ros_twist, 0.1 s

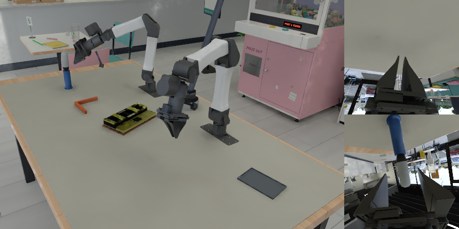R 401 -550 173, 71 -50 -49, 58 81 1, 75. L 363 370 126, 35 11 -93, -15 99 6, 13. Camera 965 1171 723, -52 -72 -45, -82 58 3

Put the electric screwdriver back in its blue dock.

right_twist: {linear: {x: -0.012, y: 0.009, z: -0.010}, angular: {x: 0.03, y: 0.03, z: 0.00}}
right_gripper: {position: 0.075}
left_twist: {linear: {x: 0.000, y: 0.000, z: 0.000}, angular: {x: 0.00, y: 0.00, z: 0.00}}
left_gripper: {position: 0.013}
